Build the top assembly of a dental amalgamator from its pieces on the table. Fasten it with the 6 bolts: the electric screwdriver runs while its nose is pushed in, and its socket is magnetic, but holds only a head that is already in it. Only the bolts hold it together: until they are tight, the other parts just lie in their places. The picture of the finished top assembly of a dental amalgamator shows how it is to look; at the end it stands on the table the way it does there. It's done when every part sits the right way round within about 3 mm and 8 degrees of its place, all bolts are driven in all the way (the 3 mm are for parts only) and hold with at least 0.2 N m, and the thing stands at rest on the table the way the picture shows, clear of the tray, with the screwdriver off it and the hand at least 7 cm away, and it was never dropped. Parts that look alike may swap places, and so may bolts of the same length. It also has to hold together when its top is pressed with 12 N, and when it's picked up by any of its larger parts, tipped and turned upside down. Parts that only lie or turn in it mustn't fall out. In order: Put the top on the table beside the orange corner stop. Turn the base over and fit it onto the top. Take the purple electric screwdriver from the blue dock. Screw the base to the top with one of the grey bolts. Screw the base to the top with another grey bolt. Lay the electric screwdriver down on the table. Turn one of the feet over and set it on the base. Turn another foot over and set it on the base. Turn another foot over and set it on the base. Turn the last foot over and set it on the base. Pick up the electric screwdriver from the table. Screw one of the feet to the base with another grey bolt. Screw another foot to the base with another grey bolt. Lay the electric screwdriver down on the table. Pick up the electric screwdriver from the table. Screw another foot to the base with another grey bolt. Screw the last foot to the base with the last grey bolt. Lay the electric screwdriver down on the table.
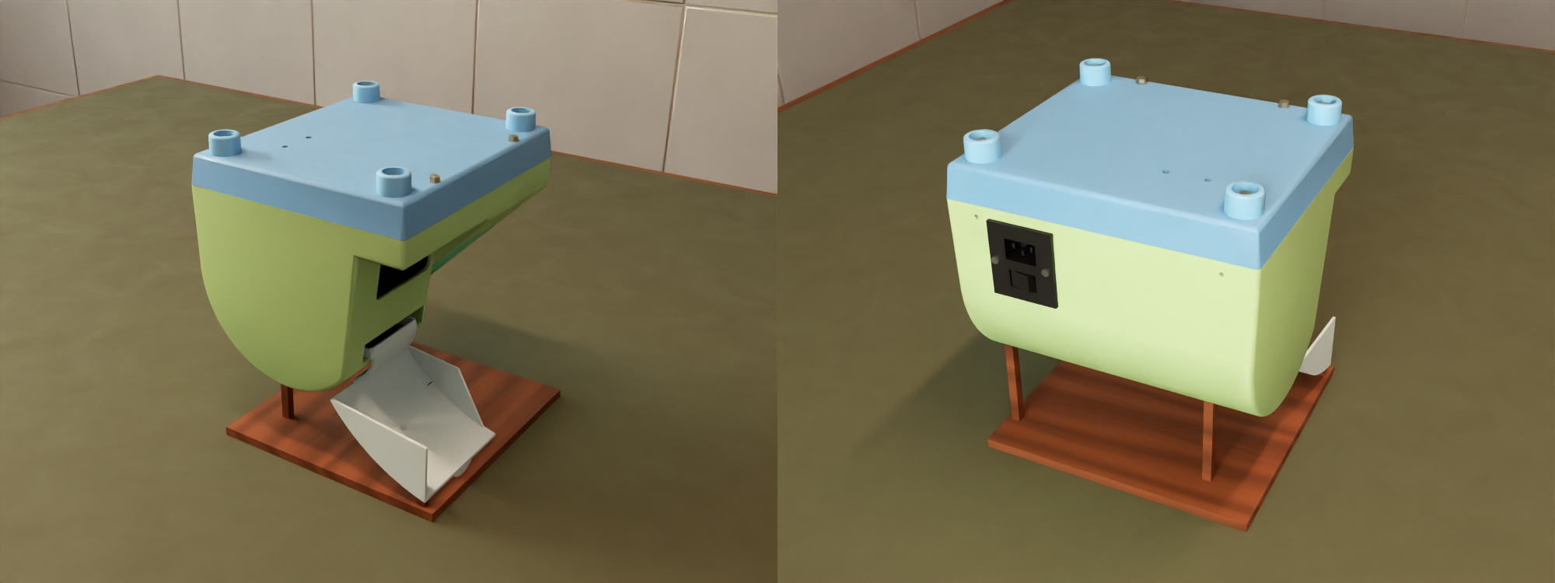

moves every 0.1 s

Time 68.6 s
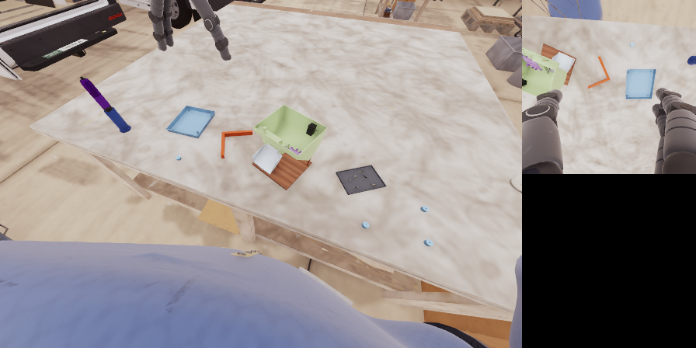C557 R455549384500600500407500537152t500408677i515590678m485590678e548462327 E521557

R500499499
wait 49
Re502498505
hold
Re503496506
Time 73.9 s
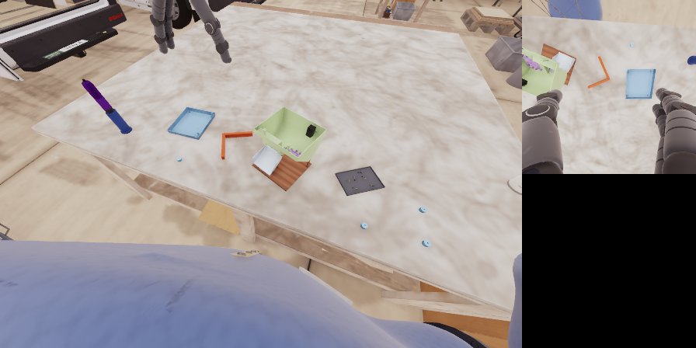C557 R455551384500600500407500537152t500408677i515590678m485590678e549464328 E521557

R500501498
Re503495505
hold
Re503494507
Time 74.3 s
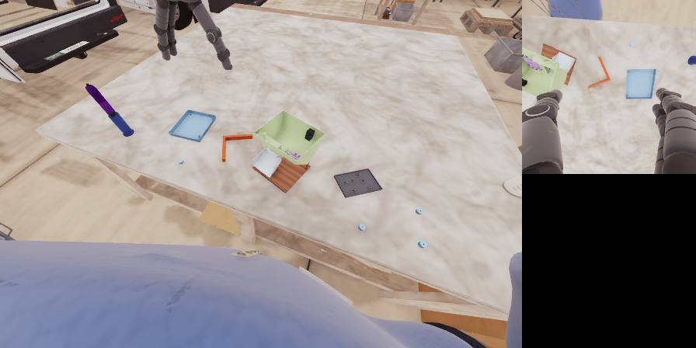C557 R455555384500600500407500537152t500408677i515590678m485590678e550465330 E521557

Re503495508
Re504493509
Re503495508
Re503494507
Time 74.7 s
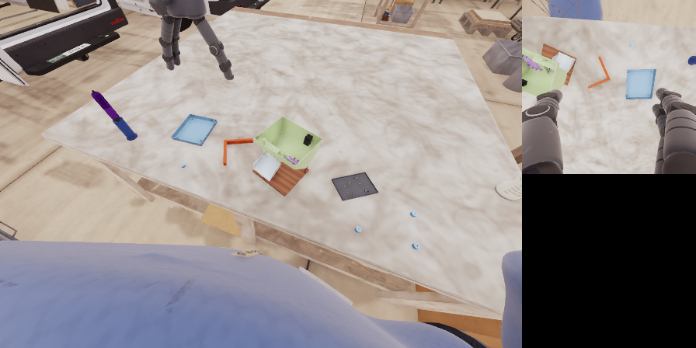C557 R455561384500600500407500537152t500408677i515590678m485590678e551469333 E521557

Re503494508
R499499499e503493508
Re503493508
Re503493508
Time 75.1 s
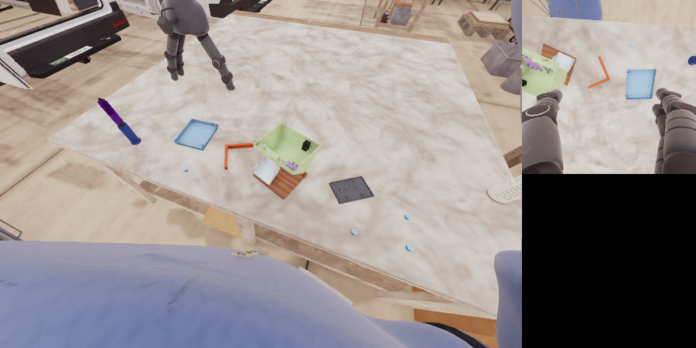C557 R454570384500600500407500537152t500408677i515590678m485590678e552474335 E521557

Re503492508
Re503492509
Re503492509
Re503492508
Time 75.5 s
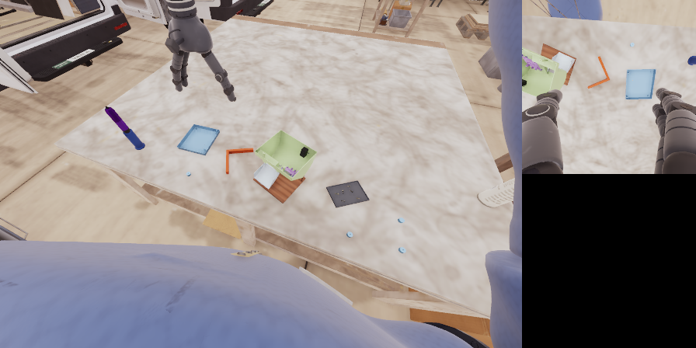C557 R454579384500600500407500537152t500408677i515590678m485590678e553479338 E521557

Re503492508
R500499499e502492508
Re502491508
Re502491508
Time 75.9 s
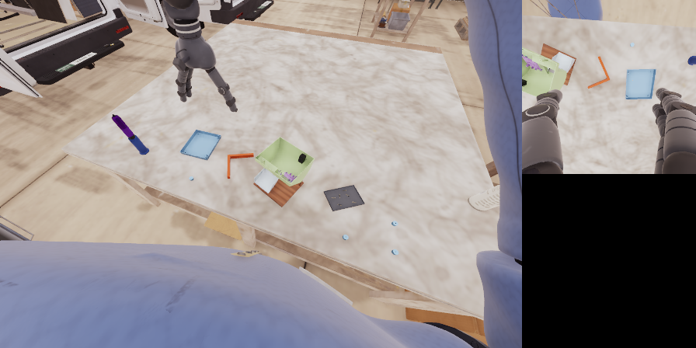C557 R454589384500600500407500537152t500408677i515590678m485590678e553484342 E521557

Re502491508
Re502491508
Re501492508
Re501491508
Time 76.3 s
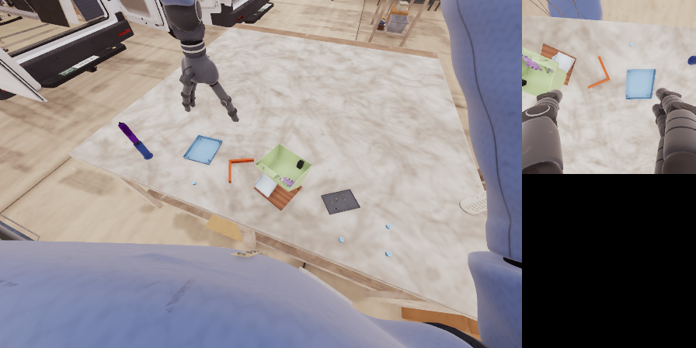C557 R454599384500600500407500537152t500408677i515590678m485590678e553490344 E521557

Re501491508
Re501491508
Re501491508
Re500492508
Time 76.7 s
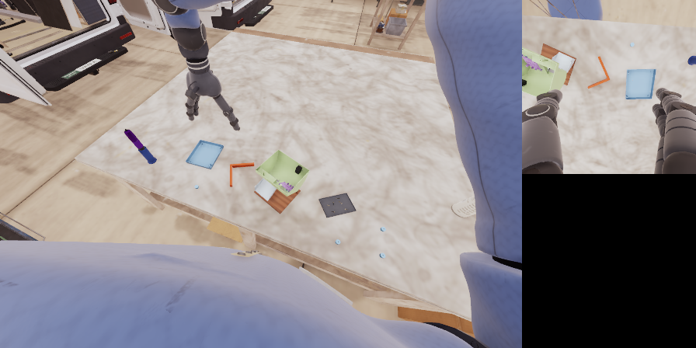C557 R454609384500600500407500537152t500408677i515590678m485590678e553496347 E521557

Re500492508
Re500491507
Re500492507
Re500492507
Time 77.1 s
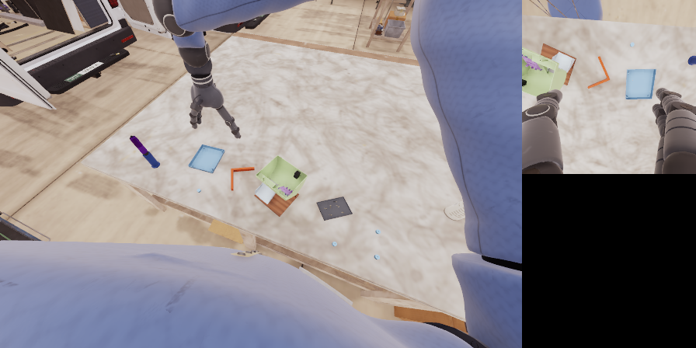C557 R454619384500600500407500537152t500408677i515590678m485590678e553502349 E521557

Re500493506
Re500493506
hold
Re500494504
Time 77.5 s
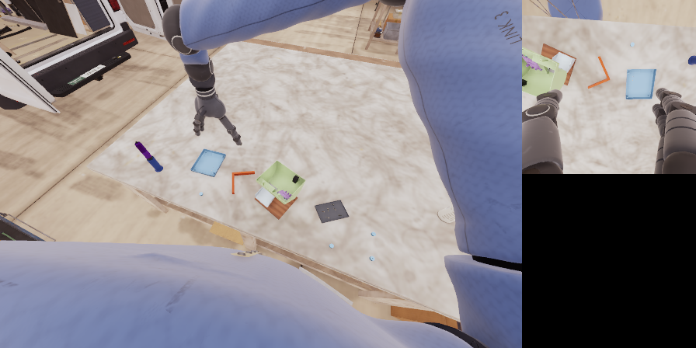C557 R454628384500600500407500537152t500408677i515590678m485590678e552507351 E521557

Re499493505
R500496499
Re500495505
Re499494505
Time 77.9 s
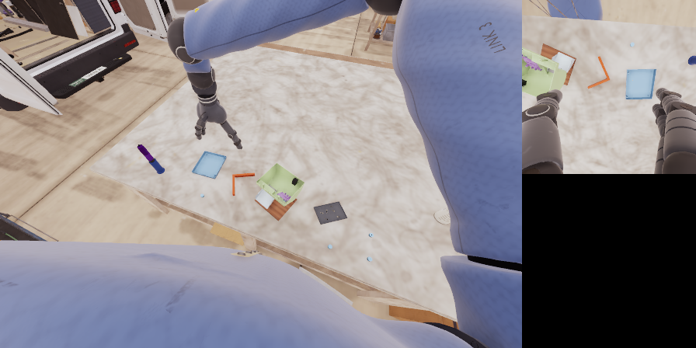C557 R454634384500600500407500537152t500408677i515590678m485590678e552511352 E521557

hold
Re499497505
hold
Re500494504
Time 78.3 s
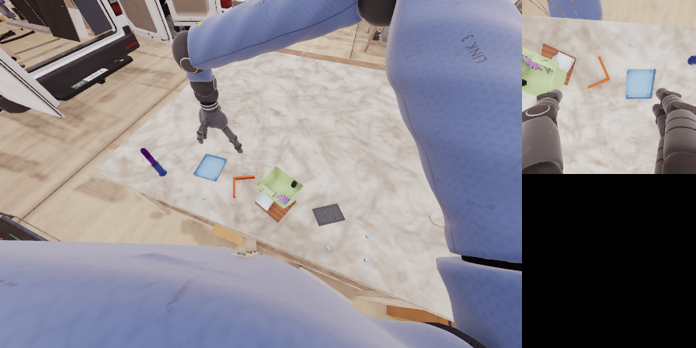C557 R454640384500600500407500537152t500408677i515590678m485590678e551514353 E521557

R500499498
hold
Re500499503
hold
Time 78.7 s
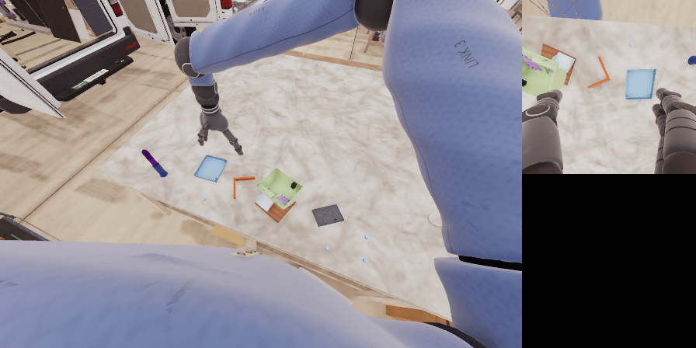C557 R454644384500600500407500537152t500408677i515590678m485590678e551517353 E521557

hold
hold
hold
hold
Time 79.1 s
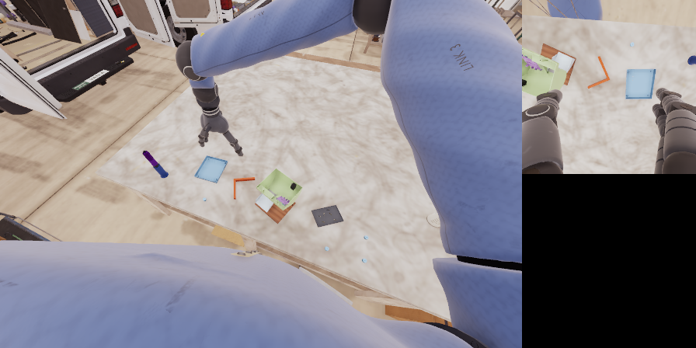C557 R454645384500600500407500537152t500408677i515590678m485590678e551518354 E521557

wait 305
Rt500499499i500501499m500501499
Rt500493496i500507496m500507496
Rt500483489i500517490m500517490
Rt500477483i500524485m500524485
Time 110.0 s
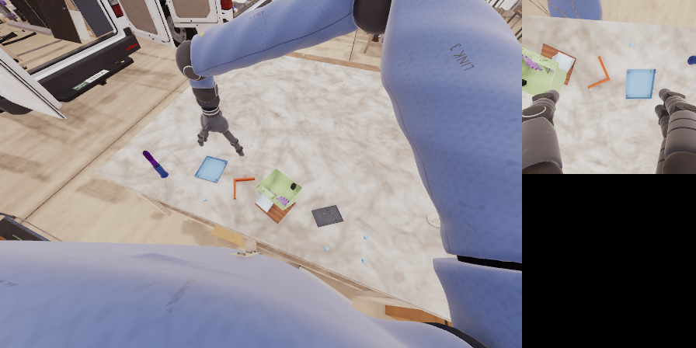C557 R454645384500600500407500537152t500401672i515597674m485597674e551517354 E521557

Rt500480484i500522486m500522486
hold
Ri500506495m500506495
hold
